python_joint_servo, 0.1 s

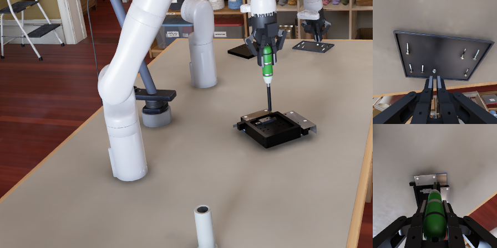R joints 27 32 -35 84 20 70 65, 388 23 228, 2 -3 -100, 77 64 0, 31. L joints -58 47 -19 98 52 31 104, 418 772 41, 6 31 -95, -98 20 0, 6. Camera 810 -1582 851, -36 82 -44, 93 35 -12
right.servo_j([0.467, 0.557, -0.605, 1.475, 0.356, 1.225, 1.141])
right.gripper.move(0.031)
left.servo_j([-1.005, 0.813, -0.329, 1.713, 0.900, 0.535, 1.813])
left.gripper.move(0.006)

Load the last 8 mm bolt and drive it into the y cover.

right.servo_j([0.467, 0.554, -0.607, 1.473, 0.354, 1.229, 1.141])
right.gripper.move(0.000)
left.gripper.move(0.008)
